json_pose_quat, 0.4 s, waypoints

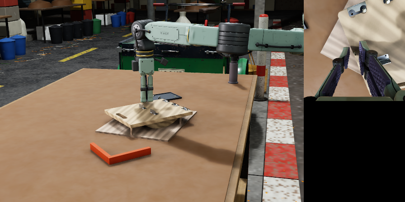R 824 79 66, 0 0 -100, -46 89 0, 19. Base. Camera 386 1511 483, 27 -92 -28, -96 -27 -2
{"arm": {"position": [0.824, 0.079, 0.066], "rotation": [0.002, 0.237, -0.971, -0.001], "gripper": 0.019}, "base": [0.000, 0.000, 0.000]}

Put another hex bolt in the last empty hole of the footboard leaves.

{"arm": {"position": [0.827, 0.077, 0.073], "rotation": [0.002, 0.461, -0.887, -0.001]}}
